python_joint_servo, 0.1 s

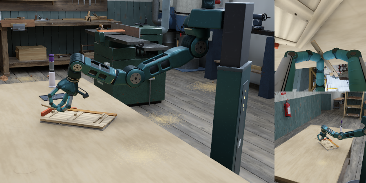R joints -47 61 53 -31 -103 -59, 563 455 80, 32 43 -84, -33 89 33, 6, tips 0 -8 136, 15 9 136, -7 4 136. Torso joints 486. Base. Camera -458 1704 593, 43 -87 -26, -89 -45 3
arm.servo_j([-0.825, 1.065, 0.919, -0.535, -1.798, -1.035])
arm.gripper.move(0.006)
arm.move_thumb(0.000, -0.008, 0.136)
arm.move_index(0.015, 0.009, 0.136)
arm.move_middle(-0.007, 0.004, 0.136)
torso.move(0.486)
base.move(0.000, 0.000, 0.000)

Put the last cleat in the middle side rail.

arm.servo_j([-0.777, 1.077, 0.900, -0.613, -1.829, -1.353])
arm.gripper.move(0.000)
arm.move_thumb(0.000, -0.005, 0.133)
arm.move_index(0.008, 0.006, 0.132)
arm.move_middle(-0.002, 0.000, 0.132)
